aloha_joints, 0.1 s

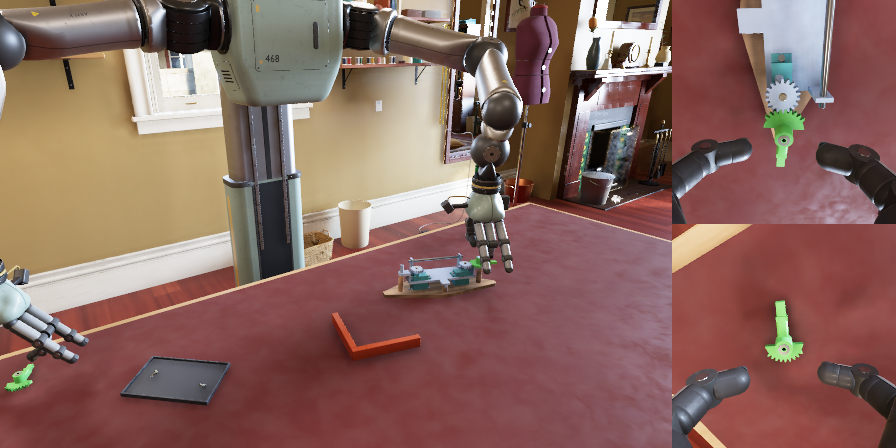R joints 61 83 -105 76 -46 7 18, 330 -654 805, 0 0 -100, 38 93 0, 48, tips 0 -34 129, 23 101 131, 0 32 131, -23 101 131. L joints 74 37 -98 82 -72 -10 107, 535 236 846, -3 2 -100, -88 48 3, 45, tips 0 32 129, 23 -102 129, 0 -30 131, -23 -102 129. Torso joints 831. Base. Camera 1122 -517 1256, -79 50 -35, 54 84 -2
[1.283, 0.637, -1.717, 1.438, -1.256, -0.182, 1.861, 0.36, 0.000, 0.032, 0.129, 0.023, -0.102, 0.129, 0.000, -0.030, 0.131, -0.023, -0.102, 0.129, 1.071, 1.454, -1.837, 1.323, -0.808, 0.118, 0.312, 0.38, 0.000, -0.034, 0.129, 0.023, 0.101, 0.131, 0.000, 0.032, 0.131, -0.023, 0.101, 0.131, 0.831, 0.000, 0.000, 0.000]

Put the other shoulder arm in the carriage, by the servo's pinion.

[1.284, 0.637, -1.717, 1.438, -1.256, -0.182, 1.861, 0.36, 0.000, 0.032, 0.129, 0.023, -0.102, 0.129, 0.000, -0.031, 0.131, -0.023, -0.102, 0.129, 1.069, 1.451, -1.837, 1.321, -0.806, 0.119, 0.312, 0.38, 0.000, -0.034, 0.129, 0.023, 0.103, 0.128, 0.000, 0.032, 0.131, -0.023, 0.103, 0.129, 0.831, 0.000, 0.000, 0.000]
